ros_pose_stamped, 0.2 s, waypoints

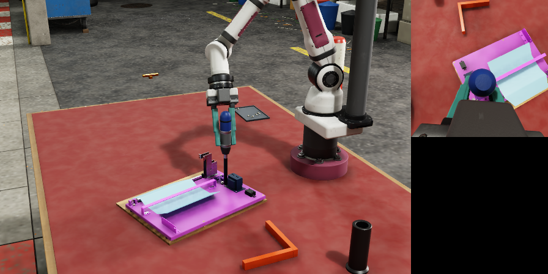R 319 43 915, 10 45 -89, 98 -22 0, 29. Camera 795 1218 1456, -31 -87 -38, -94 34 -2
pose: {position: {x: 0.3194, y: 0.0427, z: 0.9153}, orientation: {x: -0.758, y: -0.607, z: -0.186, w: 0.151}}
gripper: {position: 0.0294}

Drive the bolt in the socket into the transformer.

pose: {position: {x: 0.3186, y: 0.0444, z: 0.9147}, orientation: {x: -0.757, y: -0.607, z: -0.188, w: 0.151}}
gripper: {position: 0.0002}
